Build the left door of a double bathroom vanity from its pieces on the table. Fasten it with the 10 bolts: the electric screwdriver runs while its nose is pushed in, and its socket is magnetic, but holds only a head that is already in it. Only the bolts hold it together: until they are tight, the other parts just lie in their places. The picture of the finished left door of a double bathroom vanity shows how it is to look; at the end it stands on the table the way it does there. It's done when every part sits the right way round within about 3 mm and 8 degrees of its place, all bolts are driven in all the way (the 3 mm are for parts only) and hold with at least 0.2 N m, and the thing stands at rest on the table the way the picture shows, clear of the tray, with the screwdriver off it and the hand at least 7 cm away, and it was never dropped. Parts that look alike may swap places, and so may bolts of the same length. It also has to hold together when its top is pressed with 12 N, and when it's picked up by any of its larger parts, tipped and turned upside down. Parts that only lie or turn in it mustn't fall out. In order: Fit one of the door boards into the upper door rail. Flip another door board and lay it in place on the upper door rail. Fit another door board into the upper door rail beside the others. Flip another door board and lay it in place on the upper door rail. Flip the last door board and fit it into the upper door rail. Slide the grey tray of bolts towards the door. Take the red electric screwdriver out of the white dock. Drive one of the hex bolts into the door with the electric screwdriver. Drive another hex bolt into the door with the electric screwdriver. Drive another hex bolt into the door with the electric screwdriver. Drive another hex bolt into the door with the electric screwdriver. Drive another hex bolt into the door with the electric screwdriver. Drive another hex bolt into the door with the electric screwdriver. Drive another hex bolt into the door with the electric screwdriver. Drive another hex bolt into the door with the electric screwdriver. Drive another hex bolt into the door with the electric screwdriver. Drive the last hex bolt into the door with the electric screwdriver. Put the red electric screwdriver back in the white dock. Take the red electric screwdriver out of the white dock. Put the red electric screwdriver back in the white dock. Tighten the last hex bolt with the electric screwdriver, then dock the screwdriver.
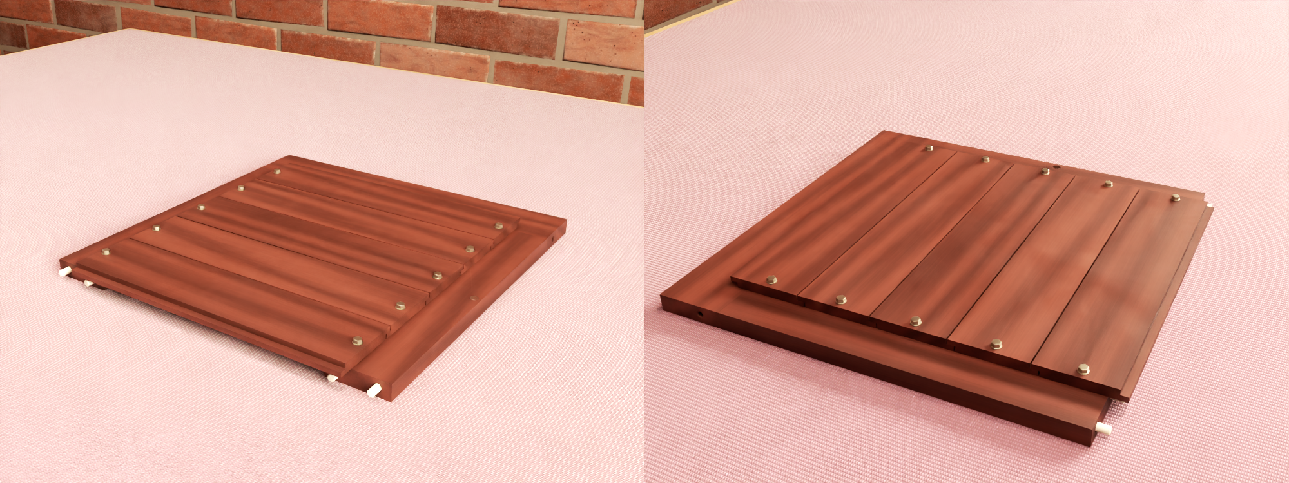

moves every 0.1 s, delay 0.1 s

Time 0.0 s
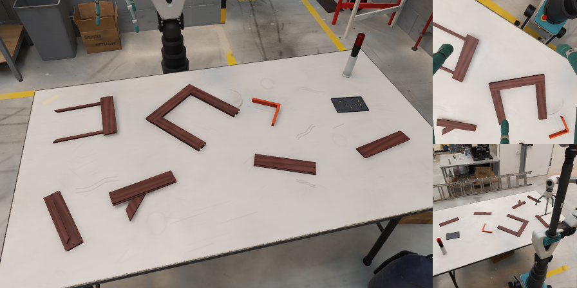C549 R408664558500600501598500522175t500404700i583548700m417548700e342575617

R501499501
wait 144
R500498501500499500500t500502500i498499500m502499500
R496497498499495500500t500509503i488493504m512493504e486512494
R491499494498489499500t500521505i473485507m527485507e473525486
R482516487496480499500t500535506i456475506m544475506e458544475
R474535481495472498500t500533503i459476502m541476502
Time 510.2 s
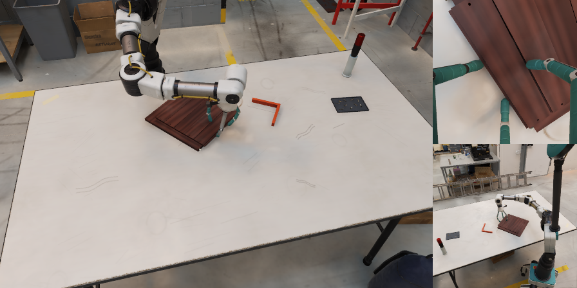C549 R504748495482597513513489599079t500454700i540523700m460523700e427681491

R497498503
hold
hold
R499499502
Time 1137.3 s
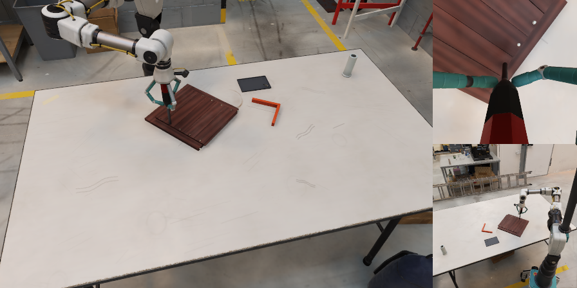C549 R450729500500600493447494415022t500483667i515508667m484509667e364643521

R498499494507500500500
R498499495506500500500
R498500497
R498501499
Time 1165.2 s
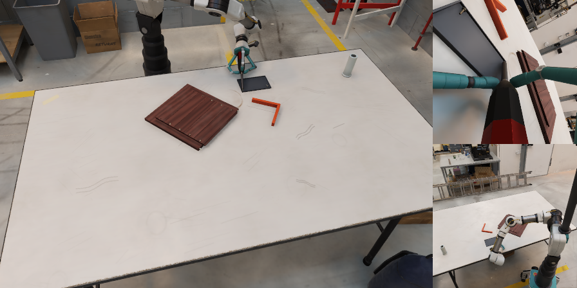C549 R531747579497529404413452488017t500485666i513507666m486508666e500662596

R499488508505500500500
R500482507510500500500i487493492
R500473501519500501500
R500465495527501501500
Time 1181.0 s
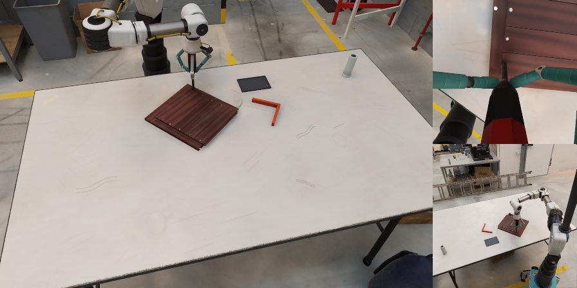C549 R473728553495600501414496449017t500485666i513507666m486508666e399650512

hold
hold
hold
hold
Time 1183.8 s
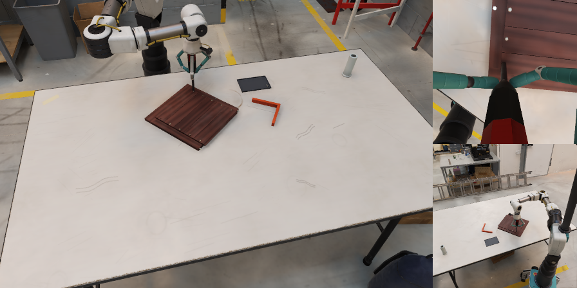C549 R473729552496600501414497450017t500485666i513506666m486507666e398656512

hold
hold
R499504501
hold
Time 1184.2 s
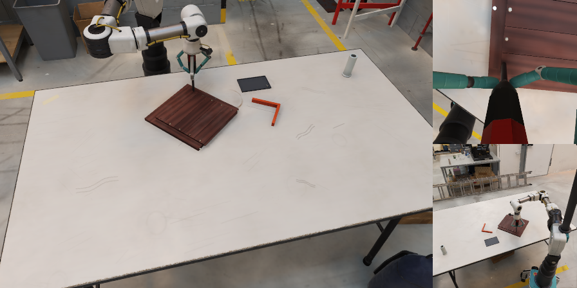C549 R473730552496600501414497450017t500485666i513506666m486507666e398656512

hold
hold
hold
hold
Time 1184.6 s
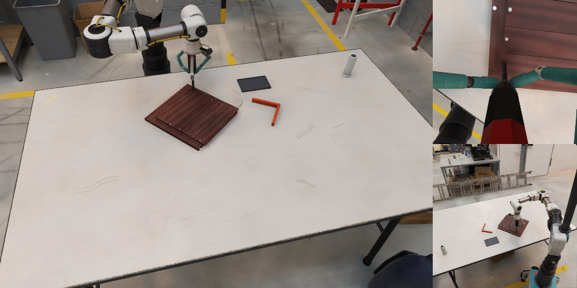C549 R473730552496600501414497450017t500485666i513506666m486507666e398656512

hold
R499504501
hold
hold
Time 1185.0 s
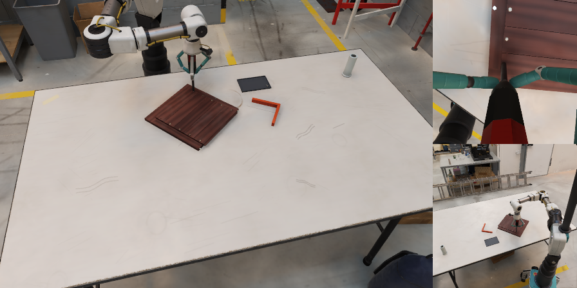C549 R473730552496600501414497450017t500485666i513506666m486507666e398656512

hold
hold
hold
R499504502
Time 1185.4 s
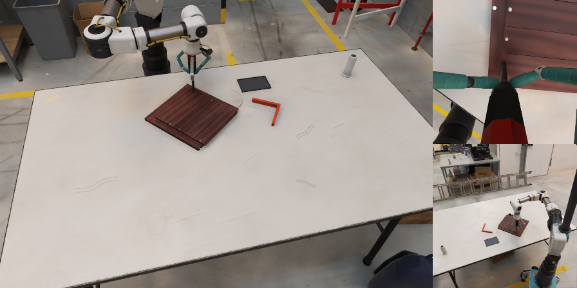C549 R473730552496600501414497450017t500485666i513506666m486507666e398656512

hold
hold
R499504501
hold
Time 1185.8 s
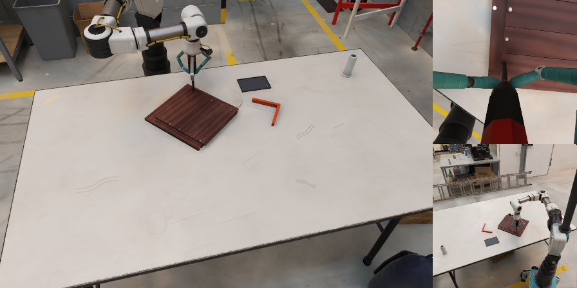C549 R473730552496600501414497450017t500485666i513506666m486507666e398657512

hold
hold
Ri488493493
hold
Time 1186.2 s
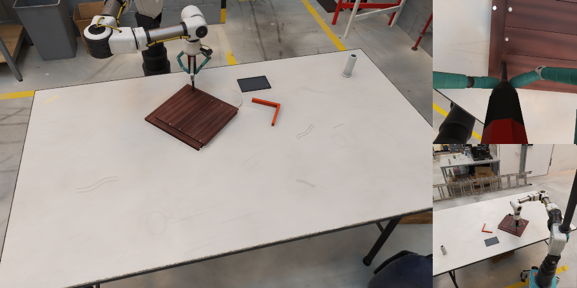C549 R473730552496600501414497450017t500485666i513506666m486507666e398657512

hold
hold
hold
hold
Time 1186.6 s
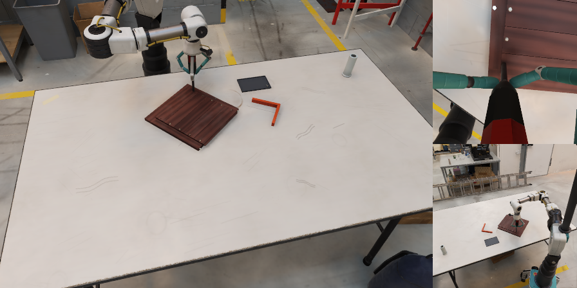C549 R473731552496600501414497450017t500485666i513506666m486507666e398657512

R499503501
R499504501
R499505501
hold
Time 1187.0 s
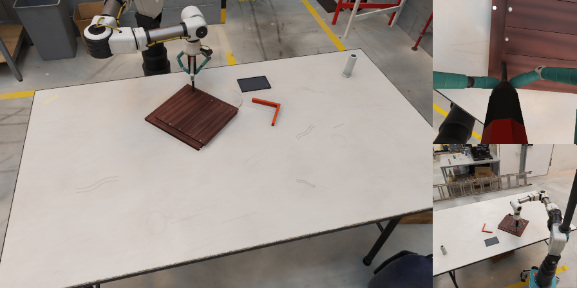C549 R473731552496600501414497450017t500485666i513506666m486507666e398657512

R499505501
hold
Rt500512493
hold
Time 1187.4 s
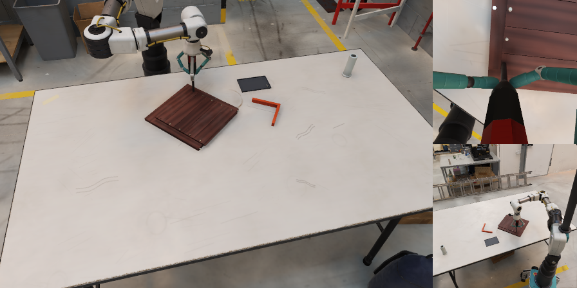C549 R473731552496600501414497450017t500485666i513506666m486507666e398657512

hold
hold
hold
R499505502
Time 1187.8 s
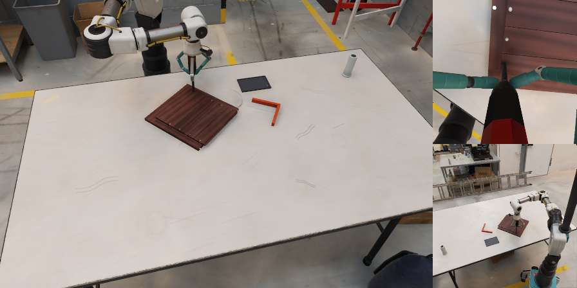C549 R473731552496600501414497450017t500485666i513506666m486507666e398657512

hold
hold
R499505501
Ri484499492m512485489
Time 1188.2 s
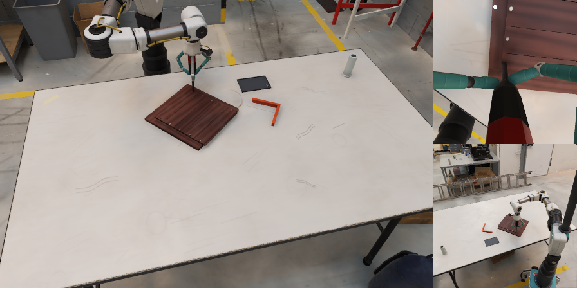C549 R473731553496600501414497449018t500485666i517501666m491512666e398657512

R499505500500501500500i483502493m509482489
Ri483502493
Rm509483490
Ri483502493
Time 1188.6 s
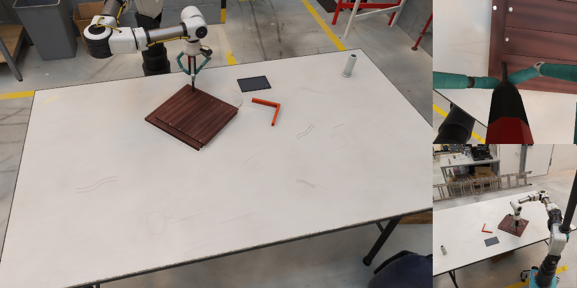C549 R473731552496600501414497450017t500485666i516502666m490511666e397657512

Ri483503493m509482489
hold
Ri483503493m509481489
Ri483503493
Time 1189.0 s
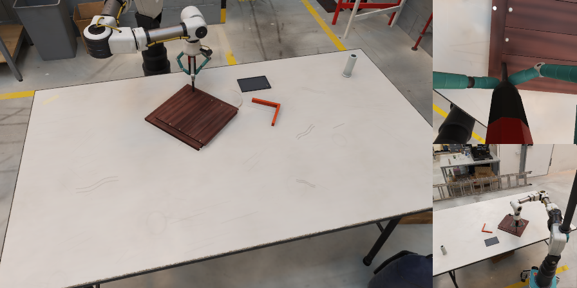C549 R473731552496600501414497450017t500485666i515503666m489510666e397657512

hold
Rm510482489
Ri483503492
hold
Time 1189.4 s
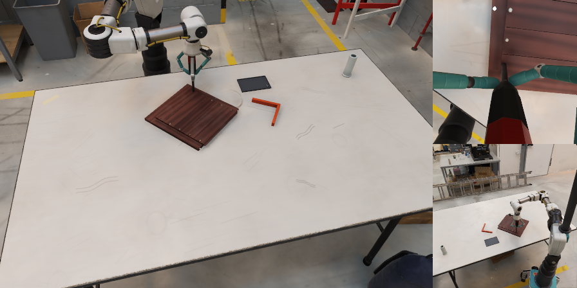C549 R473731552496600500414497450017t500485666i515504666m487509666e397657512

Rm511482489
Ri483503493m511482489
hold
Rm511482489
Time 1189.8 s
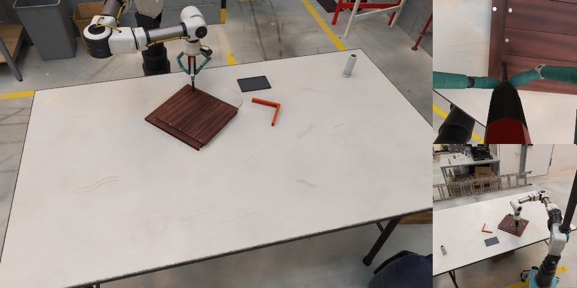C549 R473731552497600500414497450017t500485666i514505666m487508666e397657512

hold
hold
hold
hold
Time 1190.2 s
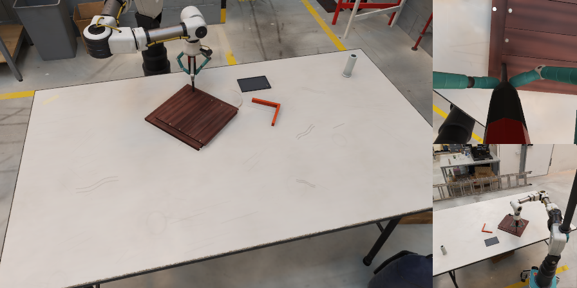C549 R473731552497600500414497450017t500485666i513506666m486508666e397657512

hold
hold
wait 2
Ri483503492
hold
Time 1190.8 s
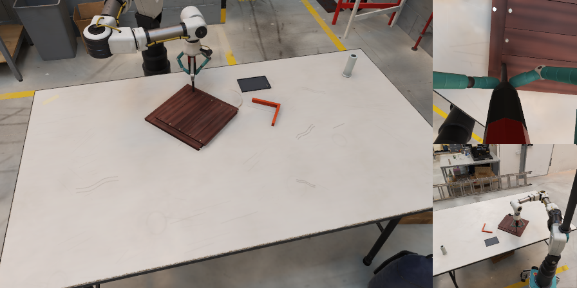C549 R473731552497600500414497450017t500485666i513506666m486508666e397657512

hold
hold
Ri487497493m513483488
Ri487496493
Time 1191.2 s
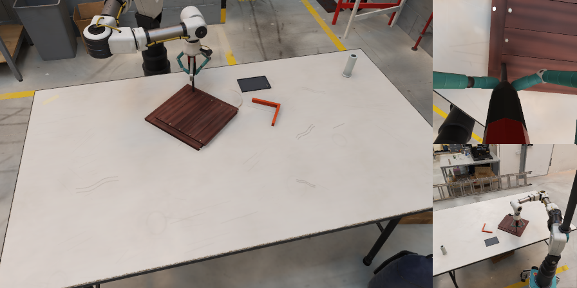C549 R473731552496600500414497450018t500485666i509512666m486507666e397657512

Ri489494493
Ri491493494m513484489
Rt500513493i491492494
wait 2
Ri491492494m513485489
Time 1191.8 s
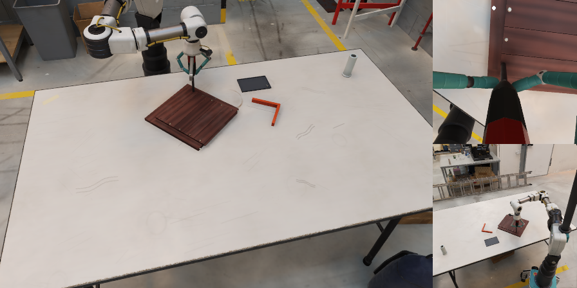C549 R473731552496600500414497450017t500484666i509512666m486507666e397657512

Ri492491494
Ri492491493
Rt500512493i492490493
hold
Rm513486489
Rt500513492i492490493
R500501502
R500498501i493489493
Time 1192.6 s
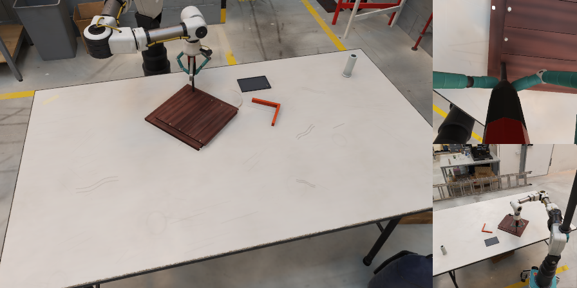C549 R473731552496600500414496450017t500484666i509511666m487507666e398657512

R503496500503500503500
R506495498505500507500i493489493
R510497496508500512500i493489493
R514500494510500515500t500513493i493488493m512487490
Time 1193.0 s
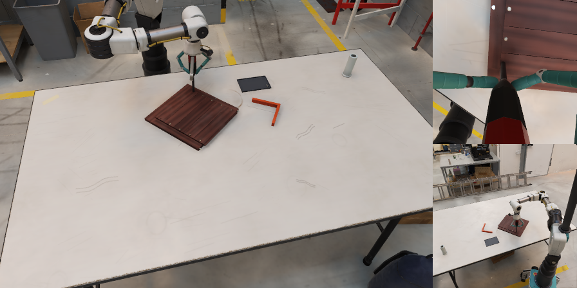C549 R473730552493600502414495450017t500484667i510510666m487507666e399657512

R515501493512500517500
R515502492512500517500t500514492
R514503492512500517500i493488493
R513502493511500516500
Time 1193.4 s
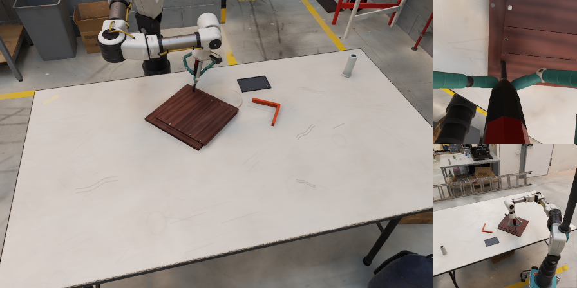C549 R476730550476596514415486449017t500483667i511510667m487507666e410661512

R510498495509500512500i493487493m511488490
R508493497506500508500
R509488501501503504500t500514492
R513486504497507501500m510489491
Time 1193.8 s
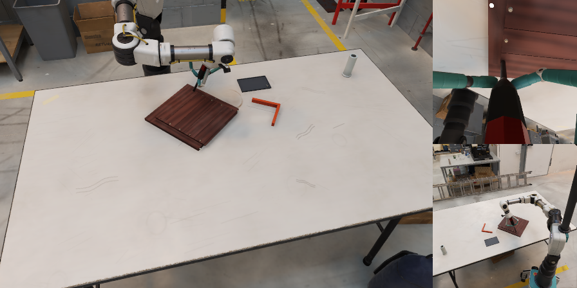C549 R479730548461589525418479447017t500483667i511509667m488506666e420664514

R526487509491516500500i493487492e519494503
R540489513486524498500e528488505
R551490517483531498500
R556491519482535497500
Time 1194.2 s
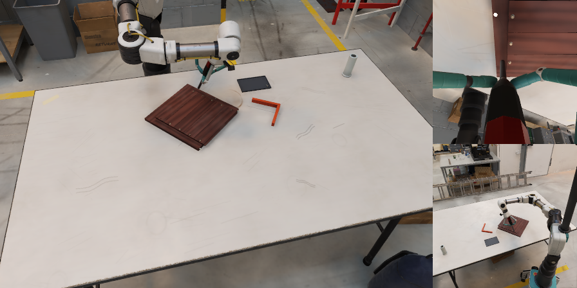C549 R486727550464590524412475460017t500482667i512508667m488506666e426663515

R557492520482537496500i493487492e539492512
R557493520483537496500
R557493520484538495500m509490492
R558492520486538495500i493487492
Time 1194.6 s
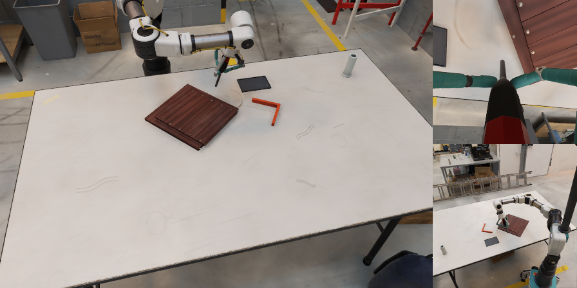C549 R505725555474595518404473502017t500482667i512508667m488506666e439660518

R558492521487539494500
R557492521488539493500i493486492
R558493520488539493500
R557493519490539492500
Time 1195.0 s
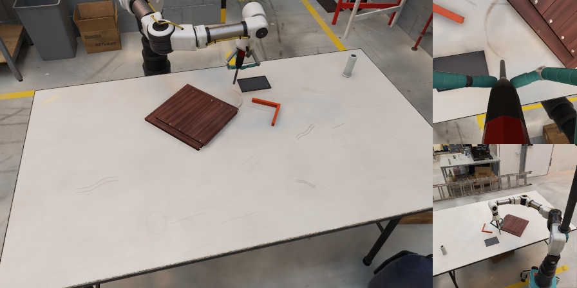C549 R525724560484598512413481545018t500482667i513507667m488506666e452658524

R557496519491538493500
R555498518493537493500
R552502516495534494500
R548505514497531496500
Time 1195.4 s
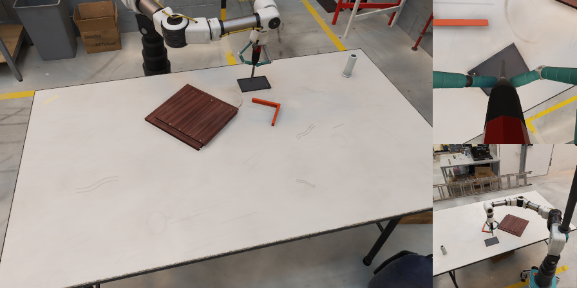C549 R545723565495600506439492579018t500482667i513506667m488506666e464657532

R543508511498527497500m509490493
R537508509499523498500t500515491
R525505506500516499500
R512502504500509499500
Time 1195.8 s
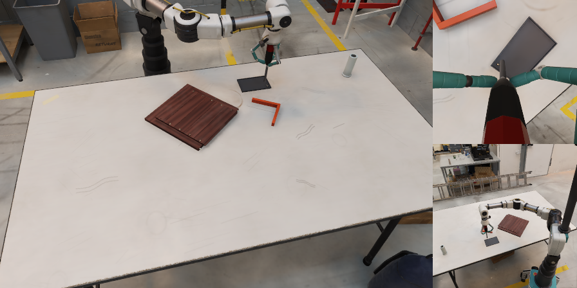C549 R561726568499600504467496594018t500482667i513506667m488505667e474657541

hold
hold
Rm508490493
hold
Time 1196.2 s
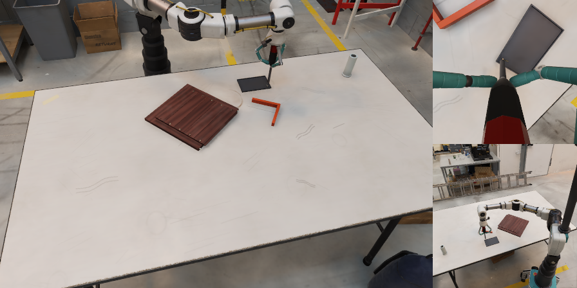C549 R564727568500600504475496597018t500482667i514506667m488505667e476657543

hold
hold
hold
hold
hold
hold
hold
hold
hold
hold
hold
Rm507490493
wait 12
Rm507490494
hold
hold
Ri491488491
hold
hold
hold
hold
hold
R499502501501500500500
R499508501
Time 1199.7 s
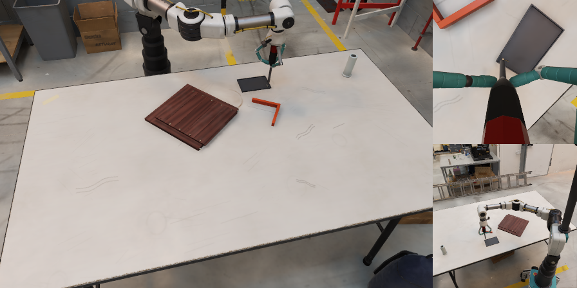C549 R564727568500600504475496597018t500482667i513506667m487505667e476657543

R499512500502500499500
R499513500
R498510500
R498507501
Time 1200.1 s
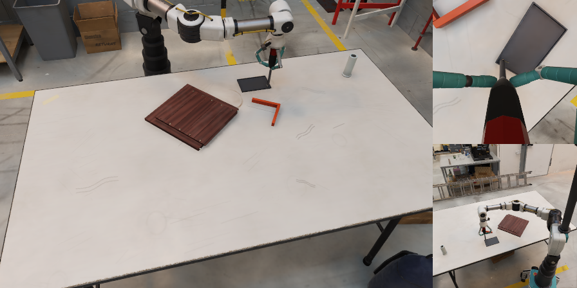C549 R564731568501600506475495597018t500482667i513506667m487505667e476660543

hold
hold
Rt500516490
hold
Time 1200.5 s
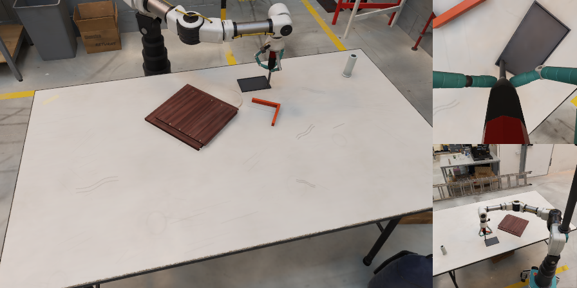C549 R564733568501600506474494597018t500482667i513506667m487505667e475661543

hold
hold
Rm506491494
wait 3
R499499501
hold
hold
R499500501500498500500
R496499501500491500500
R493499501500484500500
R490499501500478500500
R489499501499476500500
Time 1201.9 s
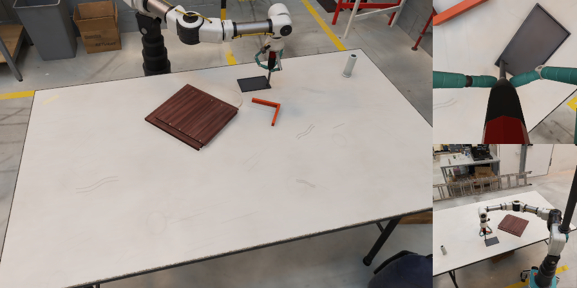C549 R563733568501600506467494594018t500482667i513506667m487505667e475661542

R489499501499475500500
R489499500499475500500
R489498499500475500500
R489498499500475501500
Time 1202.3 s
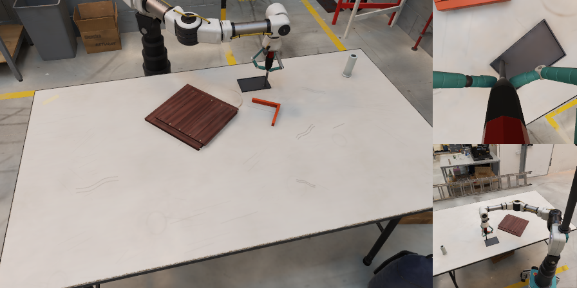C549 R560733568499600506443495582018t500482667i513506667m487505667e473661540

R489498499500475501500
R489499500500474501500
R489498500500474500500
R489498500500475500500
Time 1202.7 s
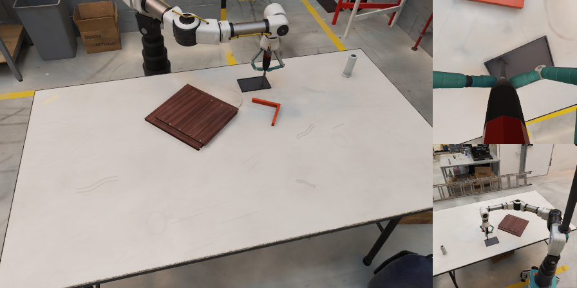C549 R556733567497600505423494563018t500482667i513506667m487505667e472661539

R490498499500475500500
R490498499500475500500
R490498499500475500500
R489499500500475500500
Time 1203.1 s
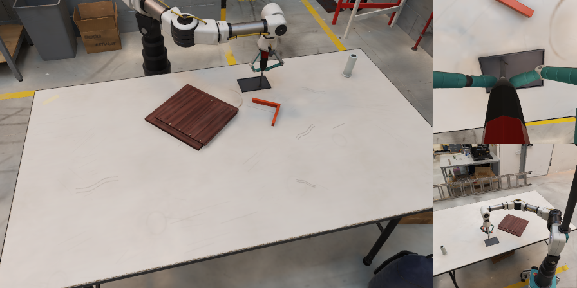C549 R552733567496600505407495536018t500482667i513506667m487505667e469660537

R489498500500475500500
R489498500500475500500
R489499499500475500500i490488491
R489499500500475500500
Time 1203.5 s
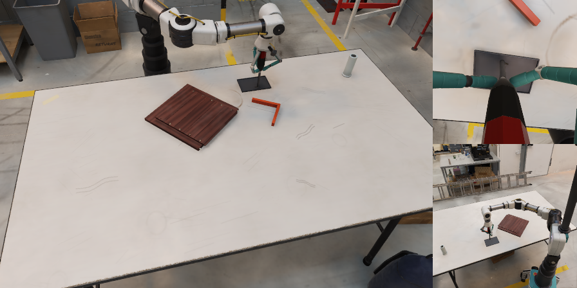C549 R549733566495600504401495512018t500482667i513506667m487505667e468660536

R489499500500475500500
R490499499499474500500
R490498499499475500500
R490499499500475501500
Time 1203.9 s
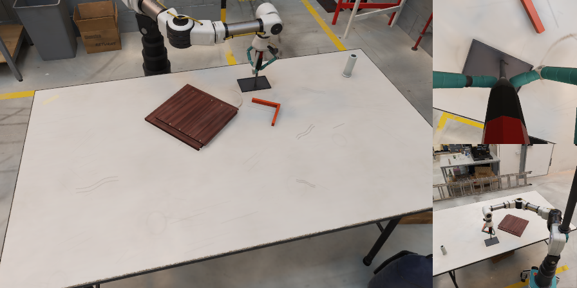C549 R546733566495600502401495484018t500482667i513506667m487505667e466660534

R490499499500475501500m506491495
R490499499500475501500
R491498499500474501500
R491498499500475501500
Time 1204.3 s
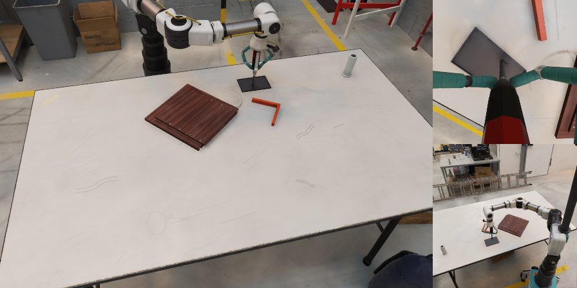C549 R543733565494600500410495457018t500482667i513506667m487505667e464659532

R491499499500475500500
R490499500500475500500
R489499500500475499500
R489498499500475500500
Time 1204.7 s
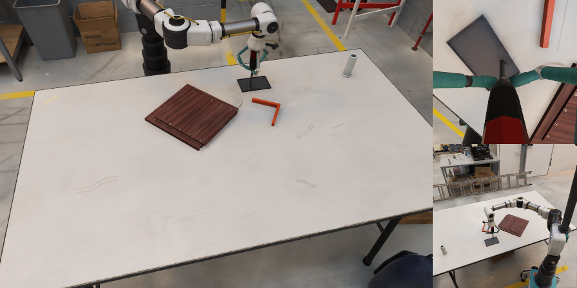C549 R540733564494600499426494433018t500482667i513506667m487505667e463659531

R490498499500475500500
R490499499500475500500
R491498500500474500500
R491498500500474500500
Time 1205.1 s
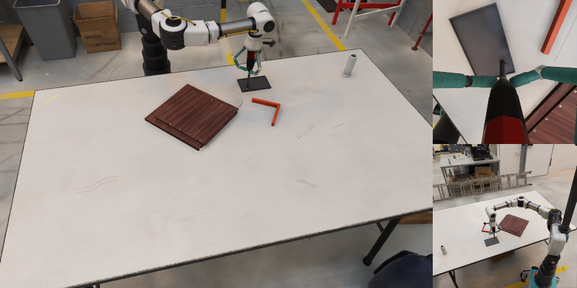C549 R537733563495600497447495415018t500482667i513506667m487505667e460658529

R491498499500475500500
R491498500500475500500
R491499500500475500500
R491498500499476501500
